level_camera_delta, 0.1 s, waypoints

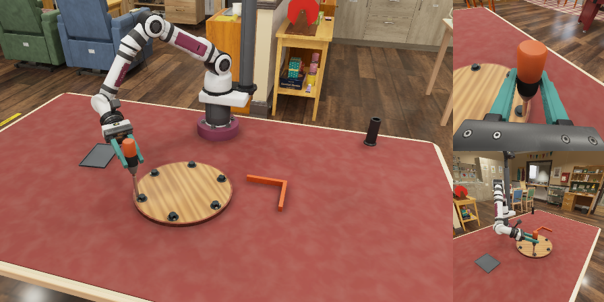R -258 568 827, 50 37 -78, -84 1 -54, 34. Camera 724, 1 54 84, 100 -1 0

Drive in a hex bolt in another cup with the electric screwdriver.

R501504501500500500490
